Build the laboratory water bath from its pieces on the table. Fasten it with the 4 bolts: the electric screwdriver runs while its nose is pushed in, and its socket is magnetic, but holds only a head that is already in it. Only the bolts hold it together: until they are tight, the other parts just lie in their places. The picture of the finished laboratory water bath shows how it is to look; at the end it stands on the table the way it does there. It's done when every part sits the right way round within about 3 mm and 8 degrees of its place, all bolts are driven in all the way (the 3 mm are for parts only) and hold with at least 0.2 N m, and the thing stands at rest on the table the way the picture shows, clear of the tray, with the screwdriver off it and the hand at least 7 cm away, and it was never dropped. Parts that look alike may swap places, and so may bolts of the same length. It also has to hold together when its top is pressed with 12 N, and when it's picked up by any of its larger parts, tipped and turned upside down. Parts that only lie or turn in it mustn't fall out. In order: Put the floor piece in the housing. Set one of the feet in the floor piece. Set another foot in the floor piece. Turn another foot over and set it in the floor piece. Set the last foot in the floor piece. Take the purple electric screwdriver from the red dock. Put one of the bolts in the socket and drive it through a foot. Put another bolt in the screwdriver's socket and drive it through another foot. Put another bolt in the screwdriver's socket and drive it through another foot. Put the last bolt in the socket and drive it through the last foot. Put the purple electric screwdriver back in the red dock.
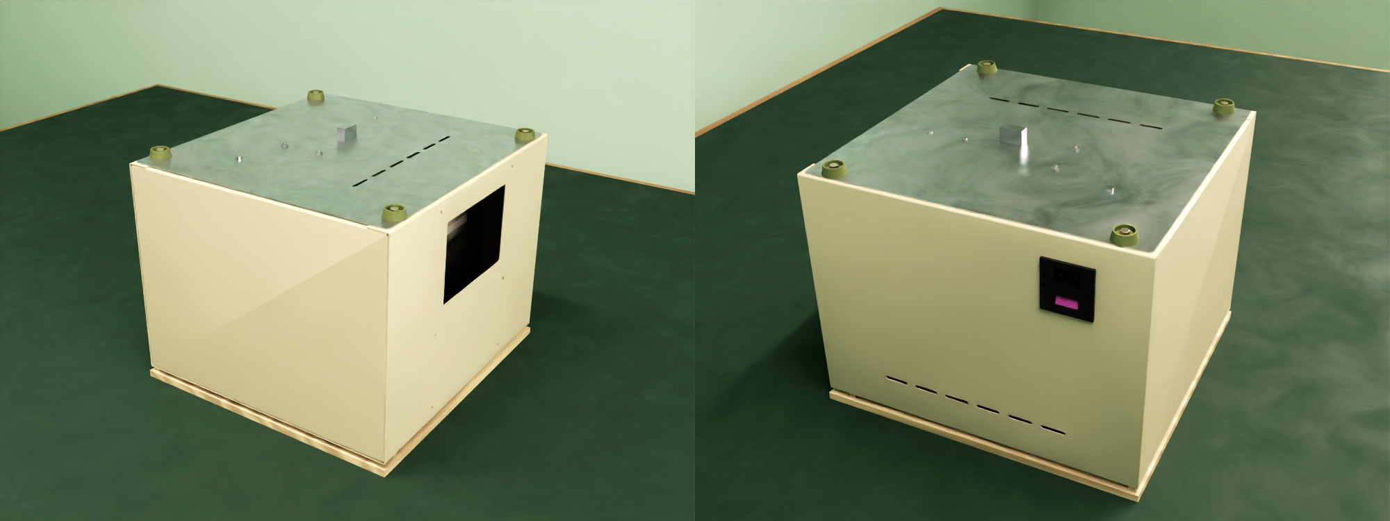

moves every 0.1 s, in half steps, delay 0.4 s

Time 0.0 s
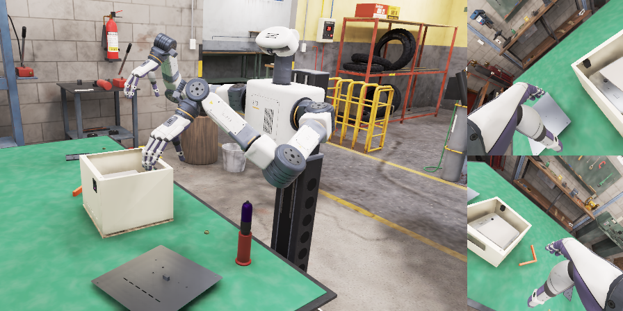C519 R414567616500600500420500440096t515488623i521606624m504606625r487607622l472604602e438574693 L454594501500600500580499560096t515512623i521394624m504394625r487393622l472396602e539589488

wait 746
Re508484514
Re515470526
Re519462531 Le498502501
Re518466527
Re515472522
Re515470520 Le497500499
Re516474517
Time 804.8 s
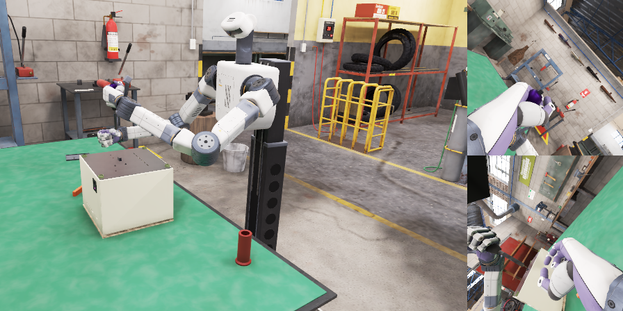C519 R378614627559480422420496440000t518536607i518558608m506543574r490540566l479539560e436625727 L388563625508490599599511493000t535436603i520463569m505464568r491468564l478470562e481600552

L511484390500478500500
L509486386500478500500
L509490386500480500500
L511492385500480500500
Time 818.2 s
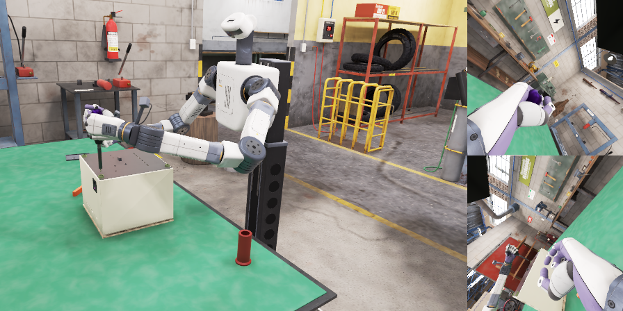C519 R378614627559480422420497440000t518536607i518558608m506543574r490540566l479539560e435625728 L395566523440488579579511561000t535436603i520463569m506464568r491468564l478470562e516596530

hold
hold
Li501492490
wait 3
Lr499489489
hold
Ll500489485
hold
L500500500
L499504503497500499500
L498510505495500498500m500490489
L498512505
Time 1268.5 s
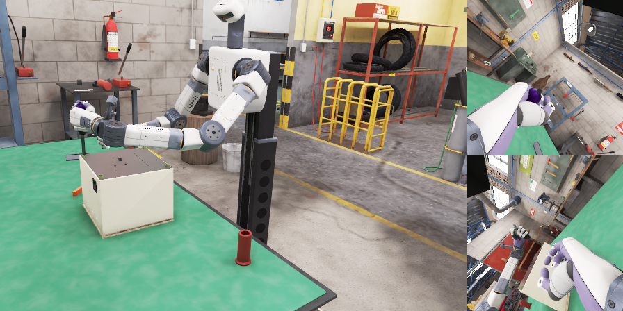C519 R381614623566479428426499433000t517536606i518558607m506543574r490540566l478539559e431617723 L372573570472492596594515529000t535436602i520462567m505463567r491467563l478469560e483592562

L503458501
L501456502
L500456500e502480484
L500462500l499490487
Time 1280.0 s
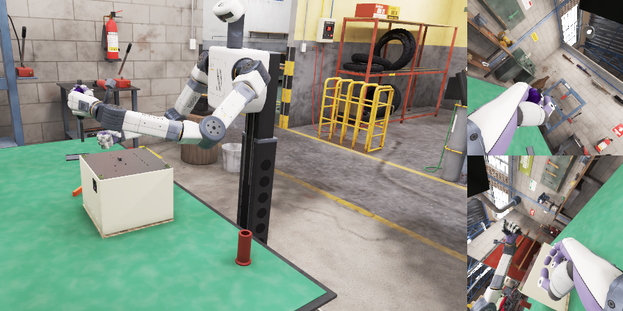C519 R381614623566479428426499433000t517536606i518558607m506543574r490540566l478539559e431617723 L372559570472491595594514530000t535436602i520462567m506463567r491467563l478469560e483587558

hold
hold
Lm500490493
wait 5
Li501494492m500491492
Ll500490487
Lr498490491
hold
hold
hold
Lm499491492
hold
hold
hold
Ll499490487
Lr499490491
hold
hold
Li500494491
hold
hold
R499492507
R495480519
R491460536e491492541
R486442551 Lm500490492
R483428563
R483422570
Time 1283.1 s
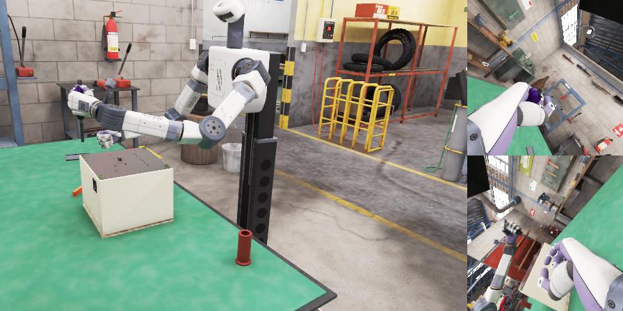C519 R380612624566479428426499433000t517536606i518558607m506543574r490540566l478539559e431617725 L372559570472491595594514530000t535436602i520462567m505463567r491467562l478469560e483587558

R488420570
R488418570
R489422567e488470559
R487424564
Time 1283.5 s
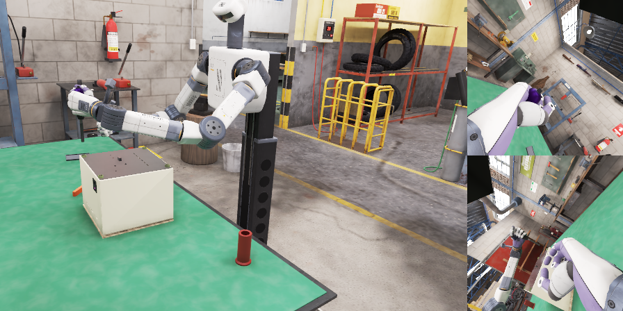C519 R377600636566479428426499433000t517536606i518558607m506543574r490540566l478539559e429614736 L372559570472491595594514530000t535436602i520462567m505463567r491467562l478469560e483587558

R489434557
R491452541
R493470525
R496486510
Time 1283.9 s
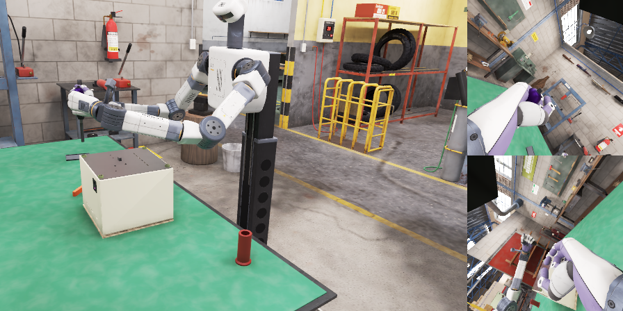C519 R375586648566480428426499433000t517536606i518558607m506543574r490540566l478539559e427610746 L372559570472491595594514530000t535436602i520462567m505463567r491467562l478469560e483587558

hold
hold
hold
Li501494491
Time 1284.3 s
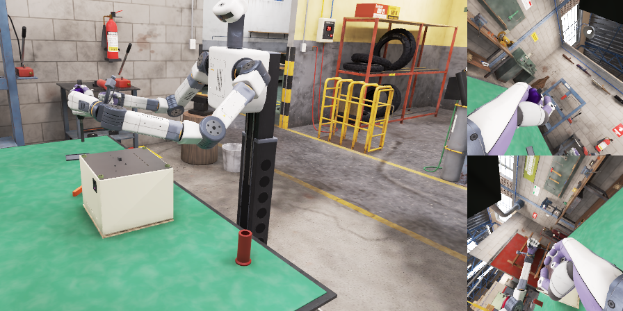C519 R373577655566479428426499433000t517536606i518558607m506543574r490540566l478539559e426605753 L372559570472491595594514530000t535436602i520462567m505463567r491467562l478469560e483587558

B500501503
B500503512
R502500499 B499505524
B499507536
B499510548
B498512558
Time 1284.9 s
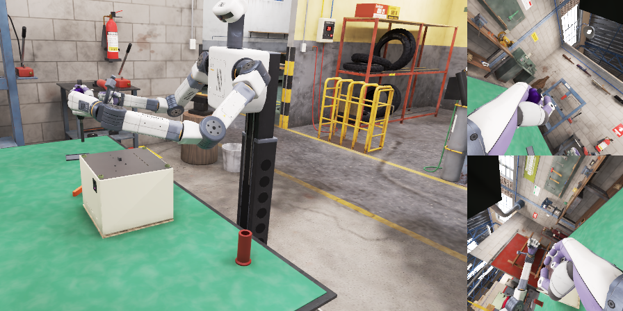C519 R373577654566479428426499432000t517536606i518558607m506543574r490540566l478539559e425605751 L372559569471491595594514530000t535436602i520462567m505463567r491467562l478469560e485587557

B499514566
B500515572
B500516575
B502516577
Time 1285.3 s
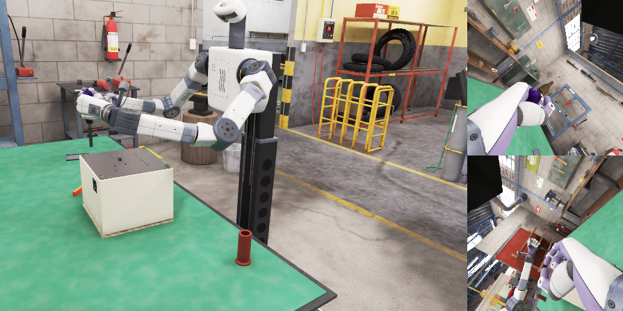C519 R379577635575479437435499424000t517536606i518558607m506543574r490540566l478539559e418605735 L388559550460491591590514541000t535436602i520462567m505463567r491467562l478469560e504587551

B503516577
B503515573
L499498503 B503514570
Lr499489492 B504513563
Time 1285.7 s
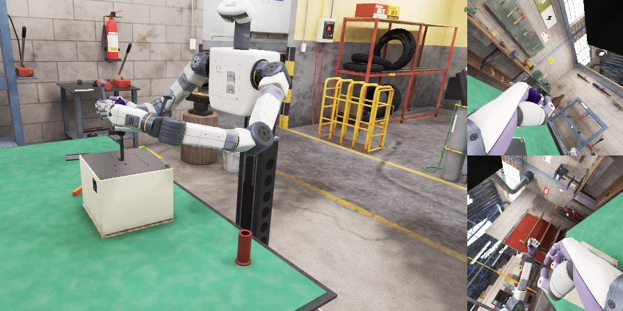C519 R395577600587479455453499412000t517536606i518558607m506543574r490540566l478539559e411605706 L422559520441491580579514560000t535436602i520462567m505463567r491467562l478469560e536587546

Li500494492l500490488 B504511554
B504508543
B503505530
B501503519
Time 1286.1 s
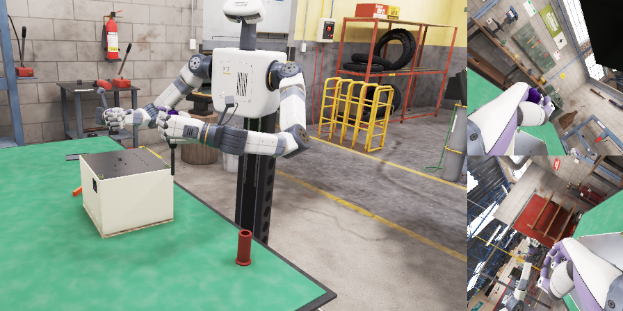C519 R417577570594479474473499404000t517536606i518558607m506543574r490540566l478539559e409605677 L461559497425491566564514575000t535436602i520462567m505463567r491467562l478469560e564587547

hold
Ll499490488
hold
Lr499490491
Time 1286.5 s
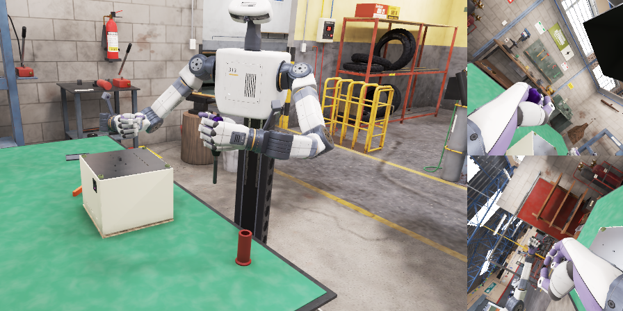C519 R431577554597479485485499401000t517536606i518558607m506543574r490540566l478539559e410605663 L483560487418491556555514582000t535436602i520461567m505463567r491467563l478468560e577587549

hold
hold
hold
Lm500490493
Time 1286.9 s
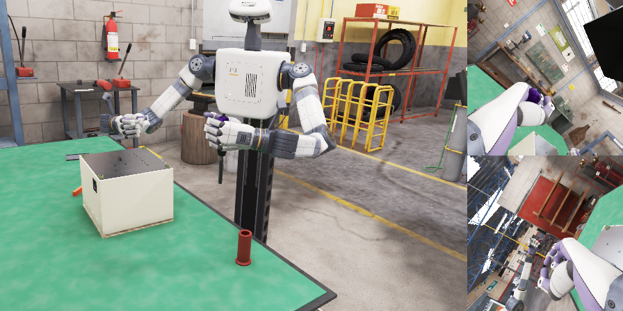C519 R431577554597479486485499401000t517536606i518558607m506543574r490540566l478539559e410605663 L483559487418491556555514583000t535436602i520461567m505463567r491467563l478468560e577587549

hold
hold
hold
Li501494491
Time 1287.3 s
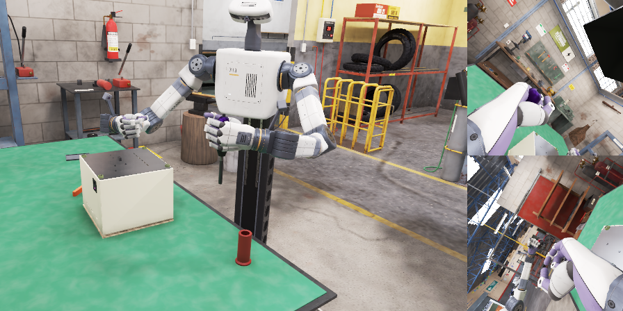C519 R431577554597479486485499401000t517536606i518558607m506543574r490540566l478539559e410605663 L483559487418491556555514583000t535436602i520461567m506463567r491467562l478468560e577587549

hold
Lm500491492
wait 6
L507510501499496498500
L518526501499490498500
L532550500500484500500r498490491
L541568500500478500500
L546580501500474500500
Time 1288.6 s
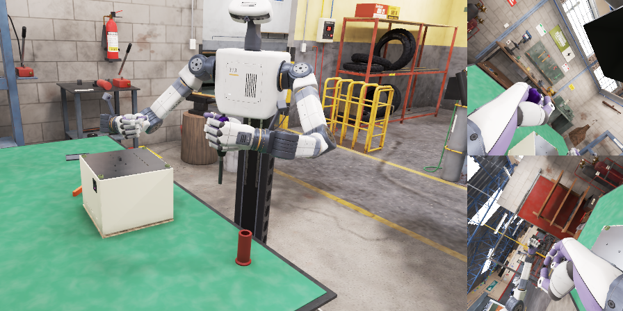C519 R431577554597479486485499401000t517536606i518558607m506543574r490540566l478539559e410605663 L484560487417491555554514583000t535436602i520461567m506463567r491467562l478468560e578588549

L546586502499472498500
L544586501499474498500
L543584500499474498500e524546553
L533570497500480500500
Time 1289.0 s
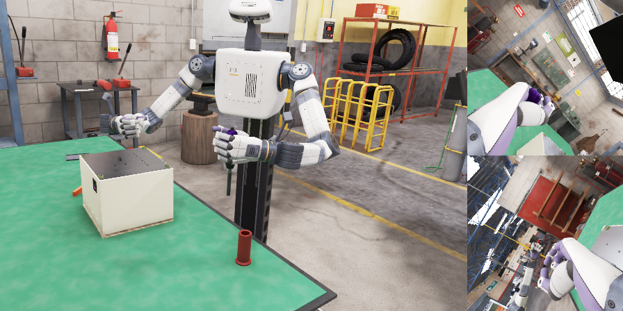C519 R431577554597479486485499401000t517536606i518558607m506543574r490540566l478539559e410605663 L490570487411491545544514589000t535436602i520462567m506463567r490467562l478468560e583594554

L523550497500484500500
L510526498
L503510501
Lr499490491
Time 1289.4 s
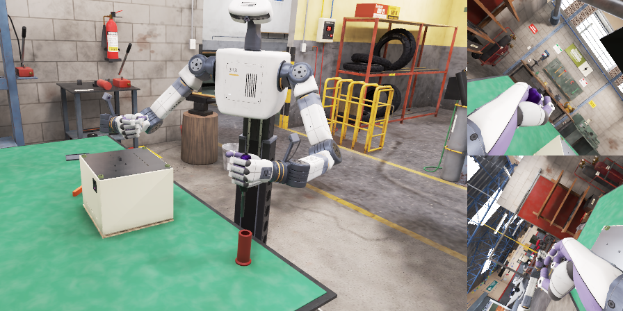C519 R431577554597479486485499401000t517536606i518558607m506543574r490540566l478539559e410605663 L499589486404491527526514596000t535436602i520462567m506463567r490467562l478468560e590606567

hold
hold
Lm499491492
hold
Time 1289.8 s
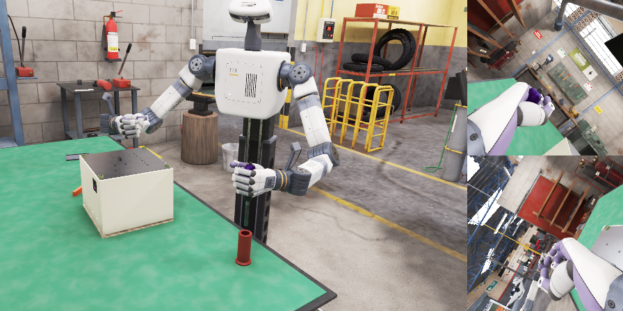C519 R431577554597479486485499401000t517536606i518558607m506543574r490540566l478539559e410605663 L500592486403491524522514596000t535436602i520462567m506463567r491467562l478468560e590608570

hold
Li500494492
hold
hold
hold
hold
Lr499490492
hold
Lm500490492
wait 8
Lr499490491l499490487
hold
hold
hold
hold
Li501494491
hold
hold
hold
hold
hold
L499508503
L500524504m500490493
L499542507499500498500e491510510
L498556505l500490488
L499566503
L500576500
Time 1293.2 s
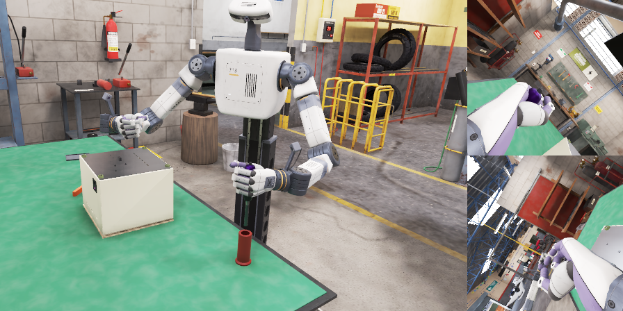C519 R431577554597479486485499401000t517536606i518558607m506543574r490540566l478539559e410605663 L500593486403491524522514596000t535436602i520462567m505463567r491467562l478469560e589609570

L501576497
L501570497
L501552497
L500538500m500491492
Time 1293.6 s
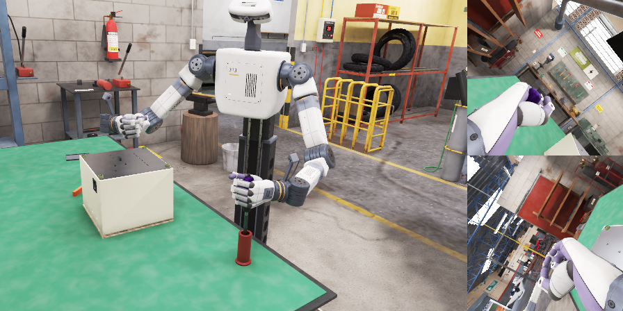C519 R431577554597479486485499401000t517536606i518558607m506543574r490540566l478539559e410605663 L500605487403491524522514596000t535436602i520462567m506463567r491467562l478468560e584612573

L500524500
L500522500
L500516500
Ll499490488
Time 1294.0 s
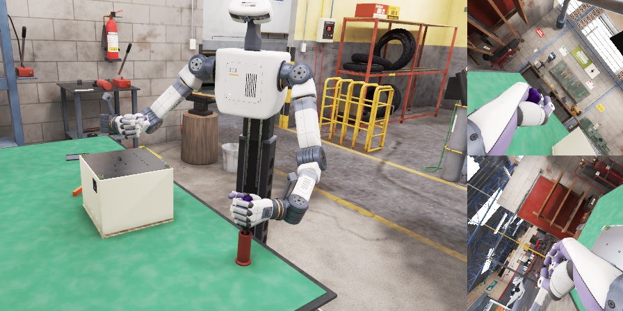C519 R431577554597479486485499401000t517536606i518558607m506543574r490540566l478539559e410605663 L500617486403491524522514596000t535436602i520461567m506463567r491467562l478468560e579613573

Li500494492
hold
Lr498490492
Li500498498m500499499r500499499l500497497
